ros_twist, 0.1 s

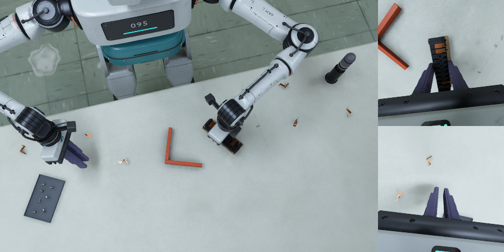R 436 -275 105, 33 25 -91, 92 -31 25, 14. L 442 200 67, -1 1 -100, -59 81 1, 38. Base. Camera 727 7 1278, -27 7 -96, 22 97 1

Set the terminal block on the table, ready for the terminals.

right_twist: {linear: {x: 0.000, y: 0.000, z: 0.000}, angular: {x: 0.00, y: 0.00, z: 0.00}}
right_gripper: {position: 0.014}
left_twist: {linear: {x: 0.107, y: -0.133, z: 0.047}, angular: {x: 0.10, y: 0.11, z: 0.65}}
left_gripper: {position: 0.028}
cmd_vel: {linear: {x: 0.000, y: 0.000}, angular: {z: 0.00}}
